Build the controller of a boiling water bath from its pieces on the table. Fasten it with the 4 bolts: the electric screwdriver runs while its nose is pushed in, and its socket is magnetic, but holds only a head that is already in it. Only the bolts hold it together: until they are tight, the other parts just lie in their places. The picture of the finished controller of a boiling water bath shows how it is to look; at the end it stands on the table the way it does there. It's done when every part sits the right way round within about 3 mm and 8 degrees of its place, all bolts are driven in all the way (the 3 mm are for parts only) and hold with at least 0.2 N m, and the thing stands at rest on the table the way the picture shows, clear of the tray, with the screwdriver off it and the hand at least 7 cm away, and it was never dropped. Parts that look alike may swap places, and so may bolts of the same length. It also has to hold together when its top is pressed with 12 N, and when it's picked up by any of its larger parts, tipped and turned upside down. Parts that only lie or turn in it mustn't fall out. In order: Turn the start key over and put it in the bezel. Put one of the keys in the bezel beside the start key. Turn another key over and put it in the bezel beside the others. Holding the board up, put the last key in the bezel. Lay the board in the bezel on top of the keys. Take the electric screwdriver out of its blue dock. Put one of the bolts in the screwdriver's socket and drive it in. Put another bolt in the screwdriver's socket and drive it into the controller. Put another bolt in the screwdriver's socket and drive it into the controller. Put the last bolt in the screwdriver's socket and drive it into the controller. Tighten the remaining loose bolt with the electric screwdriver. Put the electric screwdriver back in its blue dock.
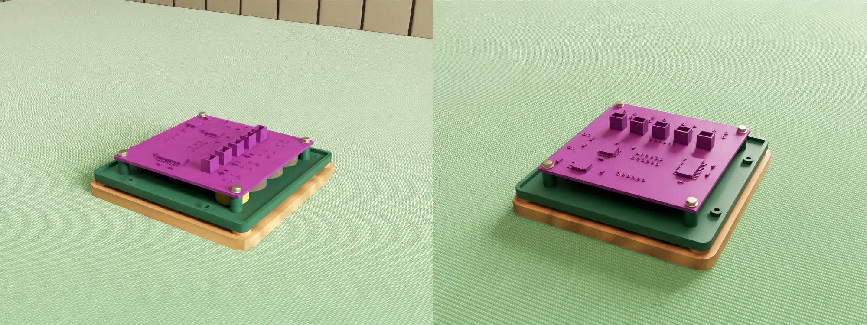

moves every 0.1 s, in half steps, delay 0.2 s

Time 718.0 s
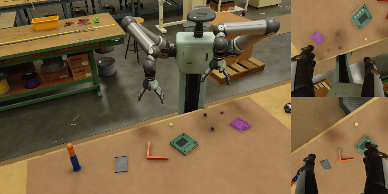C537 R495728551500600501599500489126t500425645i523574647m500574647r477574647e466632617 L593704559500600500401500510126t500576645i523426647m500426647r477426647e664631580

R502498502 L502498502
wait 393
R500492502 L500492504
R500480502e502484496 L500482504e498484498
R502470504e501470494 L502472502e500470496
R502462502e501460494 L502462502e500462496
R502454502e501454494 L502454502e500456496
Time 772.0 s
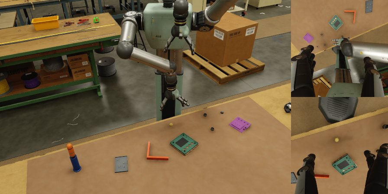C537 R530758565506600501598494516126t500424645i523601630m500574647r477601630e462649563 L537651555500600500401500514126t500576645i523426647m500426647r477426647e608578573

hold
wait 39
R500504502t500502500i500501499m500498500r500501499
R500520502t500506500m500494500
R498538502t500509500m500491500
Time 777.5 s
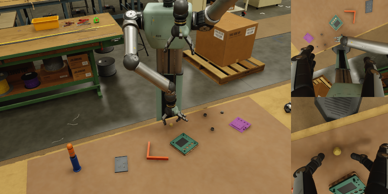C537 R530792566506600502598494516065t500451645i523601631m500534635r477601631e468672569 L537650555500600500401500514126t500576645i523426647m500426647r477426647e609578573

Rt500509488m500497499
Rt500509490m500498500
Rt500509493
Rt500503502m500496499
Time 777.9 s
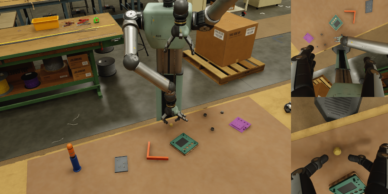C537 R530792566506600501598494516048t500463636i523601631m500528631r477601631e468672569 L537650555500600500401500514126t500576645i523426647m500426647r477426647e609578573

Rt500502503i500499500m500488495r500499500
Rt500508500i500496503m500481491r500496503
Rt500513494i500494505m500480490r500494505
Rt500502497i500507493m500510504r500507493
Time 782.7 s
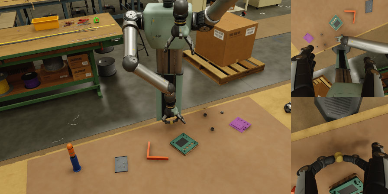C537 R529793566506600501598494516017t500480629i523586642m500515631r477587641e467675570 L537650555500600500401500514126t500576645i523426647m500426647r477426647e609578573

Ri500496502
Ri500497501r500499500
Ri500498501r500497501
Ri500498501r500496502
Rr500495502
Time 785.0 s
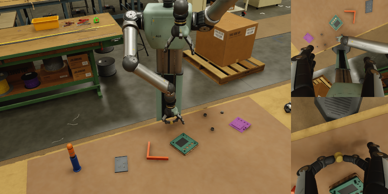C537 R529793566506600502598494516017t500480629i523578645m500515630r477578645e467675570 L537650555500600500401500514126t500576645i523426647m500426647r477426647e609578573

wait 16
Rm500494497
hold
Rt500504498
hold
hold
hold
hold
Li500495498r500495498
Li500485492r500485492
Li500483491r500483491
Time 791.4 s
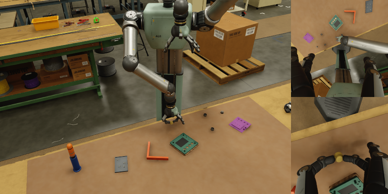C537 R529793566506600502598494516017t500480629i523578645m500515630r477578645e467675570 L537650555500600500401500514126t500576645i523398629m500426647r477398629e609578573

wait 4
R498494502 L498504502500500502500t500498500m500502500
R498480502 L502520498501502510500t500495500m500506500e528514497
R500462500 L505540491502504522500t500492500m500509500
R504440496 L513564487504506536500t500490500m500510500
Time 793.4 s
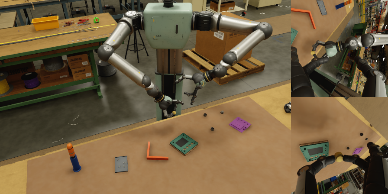C537 R532759553561579505546460579017t500481629i523578645m500515631r477578645e431657572 L541708541414549512455415527063t500548645i523398629m500467634r477398629e656641582

R501458474461468456500 L506586483495500545500t500490489m500502500
R501456476459472456500 L503562490495500533500t500490493
R501454474457476454500t500504498 L502538496498500520500t500496501m500504499
R503458474457480454500 L498514498t500498503i500504503m500512496r500504503
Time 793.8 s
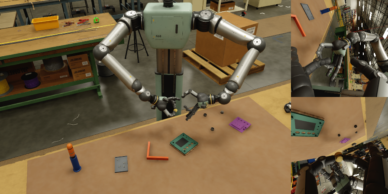C537 R533749546582557507511473596017t500481629i523578645m500515631r477578645e424658576 L543728535402515512489405530045t500535632i523398629m500472631r477398629e649660577

R503460474457482456500 Lt500493500i500506505m500519491r500506505
R504462477460488460500 Lt500488494i500506505m500521489r500506505
R504468479464492466500 L498500502t500498498i500497498m500491504r500497498
R502476486473496475500 Lt500503499i500495496r500495496
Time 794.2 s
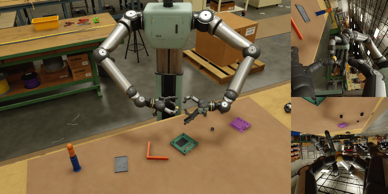C537 R534741541594532507492501600017t500481629i523578645m500515631r477578645e423665579 L543733534401506513498405531032t500530632i523400631m500480629r477400631e645668577

R501484492482498484500 Lm500483507
R500490500
hold
R498498502500500498500
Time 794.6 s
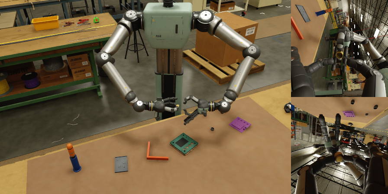C537 R535734536599512508489528595017t500481629i523578645m500515631r477578645e425672581 L543733534401506512498405531032t500526629i523398630m500477630r477398630e645668577

hold
hold
hold
hold
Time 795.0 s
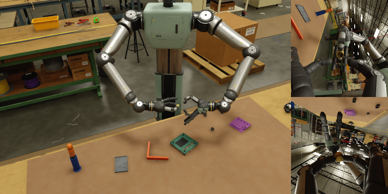C537 R535733536599510508490529595017t500481629i523578645m500515631r477578645e425673581 L543733534401506512498405531036t500528629i523398629m500474630r477398629e645668577

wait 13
L487500505500498502500
L471502509501496506500
L463502510
L465498508
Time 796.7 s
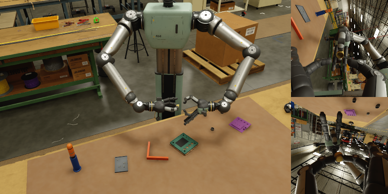C537 R535733536599510508490529595017t500481629i523578645m500515631r477578645e425673581 L542733534401506512498405531036t500528629i523398629m500474630r477398629e645669577

L471498507
L479498506
L488498503
R500498504 L496498502
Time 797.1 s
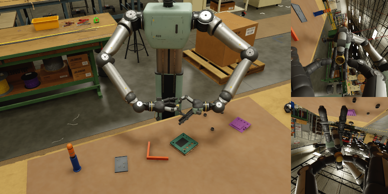C537 R535733536599510508490529595017t500481629i523578645m500515631r477578645e425673581 L535733536401504511500405530036t500528629i523398629m500474630r477398629e642672576

hold
Lt500496500m500503500
Lt500493500m500505500
Lt500494500
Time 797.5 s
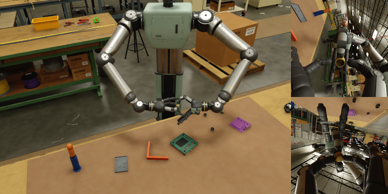C537 R535733536599510508490529595017t500481629i523578645m500515631r477578645e425673581 L534733536401504511500405530036t500528629i523398629m500474630r477398629e642672575

Lm500505500
Lm500505500
Lt500498500m500505500
Lt500497500m500505500
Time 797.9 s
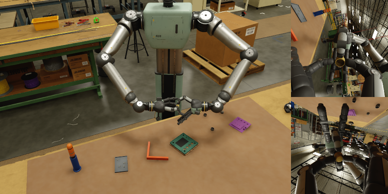C537 R535733536599510508490529595017t500481629i523578645m500515631r477578645e425673581 L534734536401504511500405530026t500522629i523398629m500479630r477398629e642672575

Lt500501500m500505500
Lt500500499m500501499
Lt500498499i500502502m500503498r500502502
Lt500496498i500506505m500505497r500506505
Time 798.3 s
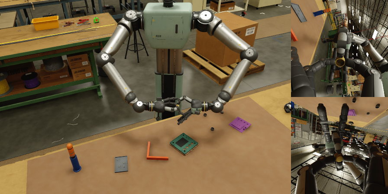C537 R535733536599510508490529595017t500481629i523578645m500515631r477578645e425673581 L534734536401504511500405530020t500522629i523398629m500484631r477398629e642672575

hold
Lt500496499i500506505m500506498r500506505
Lt500496499i500506505r500506505
Li500507505r500507505
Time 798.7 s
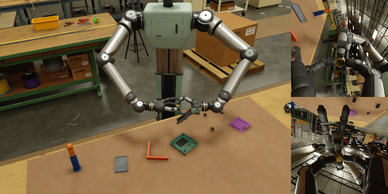C537 R535733536599510508490529595017t500481629i523578645m500515631r477578645e426673581 L534734536401504511500405530019t500521628i523403634m500484630r477403634e642672575

Li500507505m500506497r500507505
hold
Li500505503r500505503
Li500503502r500503502
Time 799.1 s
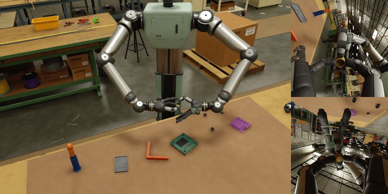C537 R535733536599510508490529595017t500481629i523578645m500515631r477578645e425673581 L534734536401504511500405530018t500520629i523410639m500484630r477410639e642672575

Li500503501r500503501
Li500502501r500502501
Rt500503498m500494497 Li500502501r500502501
Rt500501499m500498499 Li500504502r500504502
Rt500499500m500501500
hold
Rt500499500m500501500 Li500503501r500503501
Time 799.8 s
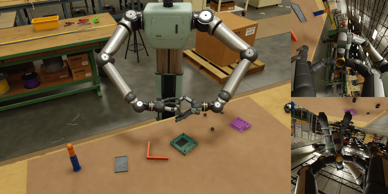C537 R535733536599510508490529595017t500481629i523578645m500515631r477578645e425673581 L534734536401504511500405530018t500520629i523416643m500484630r477416643e642672575

Rt500498500m500502500
Rt500497500m500503500 Li500503501r500503501
Rt500494500i500506497m500507500r500506497
Rt500492501i500514492m500509500r500513493
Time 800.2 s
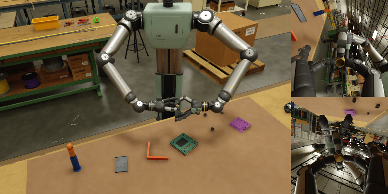C537 R535733536599510508490529595019t500480629i523578645m500516631r477578645e425673581 L534734536401504511500405530018t500520629i523421644m500484630r477421644e642672575

Rt500495500i500517490m500507500r500514492
Ri500513491r500513491
Ri500511491r500511492
Ri500508494
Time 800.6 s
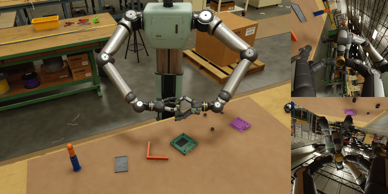C537 R535733536599510508490529595034t500473629i523590639m500525631r477589639e425673581 L534734536401504511500405530018t500520629i523422645m500484630r477422645e642672575

Ri500506495r500505497
Rr500504497
Ri500501499
Rr500501499
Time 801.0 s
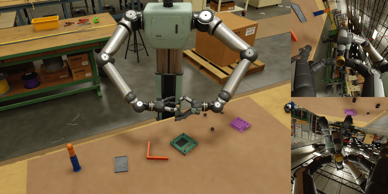C537 R535733536599510508490529595036t500472629i523601630m500526631r477600631e425673581 L534734536401504511500405530018t500520629i523422645m500484630r477422645e642672575

Rr500503497
hold
Rr500503497
Rr500503497
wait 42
R496498502 L500498502
R482496500 L510498503
R464494500 L520498502
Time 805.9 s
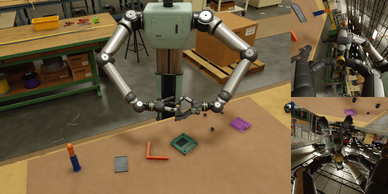C537 R535733536599510508490529595036t500472629i523602629m500526631r477600631e425673581 L534734536401504511500405530018t500520629i523422645m500484630r477422645e642672575

R452494501 L522504498497500494500
R444494502 L517512492497500486500
R432496507 L510524483493500471500
R419496513 L507538473487500455500
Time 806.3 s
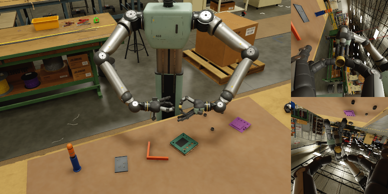C537 R527733536599510508490529595036t500472629i523602629m500526631r477600631e422671583 L538734535401507511497405531018t500520629i523422645m500484630r477422645e643671576

R407496514 L507546467484500447500
R401496515 L507552467486502441500
R399498519 L506556465485502437500
R402500523 L507556467485504435500m500506498
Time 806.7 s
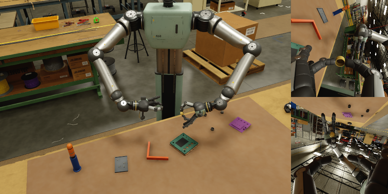C537 R509732538599510507490529595036t500472629i523602629m500526631r477600631e413668589 L540745529409540508466414539018t500520629i523422645m500485630r477422645e642661571

R408500520 L509556467485504435500t500496498e427452437
R419498515 L506556463485506435500
R441498508 L506560461487506435500
R462498504 L504562463489506435500m500506497
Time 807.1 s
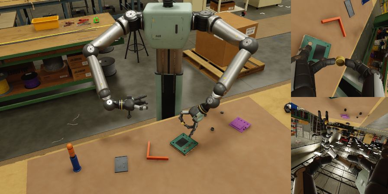C537 R488732541599510507490529595036t500472629i523602629m500526631r477600631e404665597 L543758521437577504434443549018t500520629i523422645m500484631r477422645e632650559

R484500504 L506562465489506437500e363510456
L504560465489506437500e354532469
L501558476492506445500
L499556486495504456500
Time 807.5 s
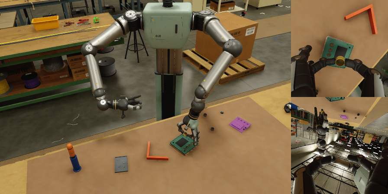C537 R481732542599510508490529595036t500472629i523602629m500526631r477600631e401664600 L545772511480598499419484556018t500520629i523422645m500484631r477422645e606647548

R502496502 L499554492497502474500
L500552496
L502544500498500500500
L502532504
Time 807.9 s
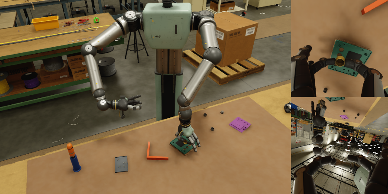C537 R480732542599510508490529595036t500472629i523602629m500526631r477600631e401665600 L546784507506600496419508558018t500520629i523422645m500484631r477422645e581657547

L500516504
hold
hold
hold
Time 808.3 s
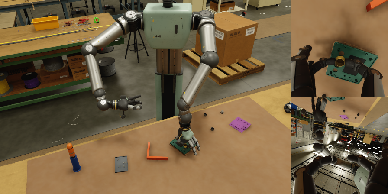C537 R481732542599510508490529595036t500472629i523602629m500526631r477600631e401665600 L546790507506600495419508558018t500520629i523422645m500484631r477422645e578663548

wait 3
L502498502
hold
hold
Lt500497499
hold
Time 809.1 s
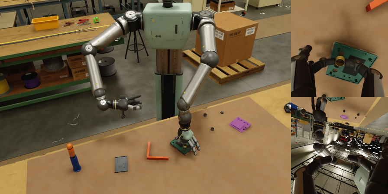C537 R481732542599510508490529595036t500472629i523602629m500526631r477600631e401665600 L546790507506600495419508558018t500520629i523422645m500484631r477422645e578663548

hold
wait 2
L500502500
L498510500
L500514500500500502500
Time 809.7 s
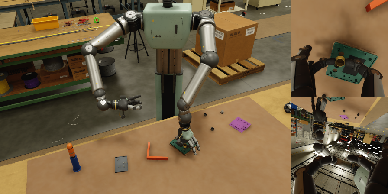C537 R481732542599510508490529595036t500472629i523602629m500526631r477600631e401665600 L546790507506600495419508558018t500520629i523422645m500485630r477422645e578663548

L502512502
L502508502
hold
hold
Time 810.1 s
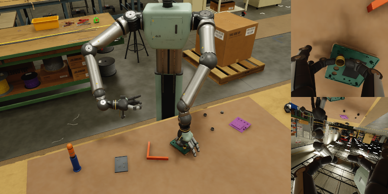C537 R481732542599510508490529595036t500472629i523602629m500526631r477600631e401665600 L545793507505600495419507558018t500520629i523422645m500485630r477422645e577666549

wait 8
Lm500507497
hold
hold
hold
Lm500506497
hold
hold
L502500504
L502504504
L502506504
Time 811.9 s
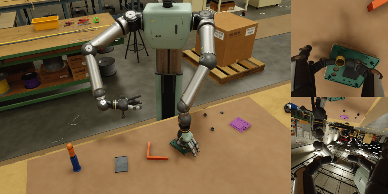C537 R481732542599510508490529595036t500472629i523602629m500526631r477600631e401665600 L545793507505600495419507558018t500520629i523422645m500485630r477422645e576666550

L502506504
L502506504
L502504502
L502504502
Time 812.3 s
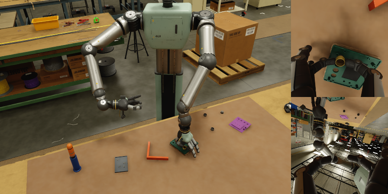C537 R481732542599510508490529595036t500472629i523602629m500526631r477600631e401665600 L545795507505600495419507558018t500520629i523422645m500485630r477422645e576667550

L502504502
L502502502
L502502502
L504502502
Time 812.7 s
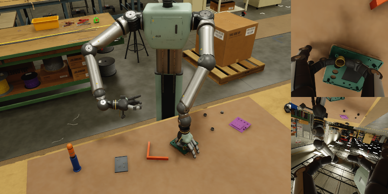C537 R481732542599510508490529595036t500472629i523602629m500526631r477600631e401665600 L545796507505600495419507558018t500520629i523422645m500485630r477422645e575669551

L504504502
L502498502
hold
hold
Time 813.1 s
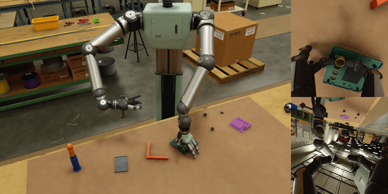C537 R481732542599510508490529595036t500472629i523602629m500526631r477600631e401665600 L545797507505600495419507558018t500520628i523422645m500485630r477422645e575669551

hold
hold
hold
hold
hold
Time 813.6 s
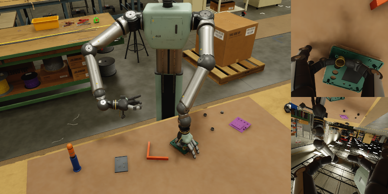C537 R481732542599510508490529595036t500472629i523602629m500526631r477600631e401665600 L545796507505600495419507558018t500520629i523422645m500485630r477422645e575669551

hold
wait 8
Lt500498500m500503499
L504496504t500499500m500501500
Lt500501500m500499500
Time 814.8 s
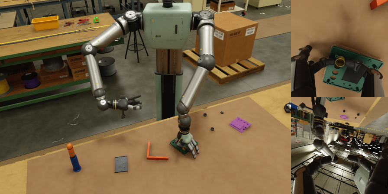C537 R481732542599510508490529595036t500472629i523602629m500526631r477600631e401665600 L545796507505600495419507558018t500520629i523422645m500485630r477422645e575669551

L502498502
Lt500502499m500499499
hold
L502494502t500506500i500498499m500495499r500498499
